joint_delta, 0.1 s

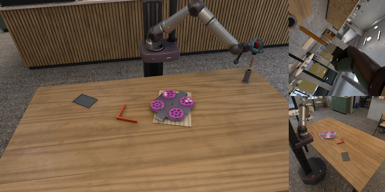R joints -53 53 6 76 -72 -54 -42, 326 693 267, 33 94 -11, -95 32 -4, 0, tips 35 60 105, 19 35 73, 5 33 72, -9 30 67, -22 30 63. Torso joints 664. Base. Camera 1455 -187 877, -78 5 -62, 10 99 -4

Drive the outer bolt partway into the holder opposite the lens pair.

R502497499505497498503500t499504498i499512485m501511488r499510485l500510485
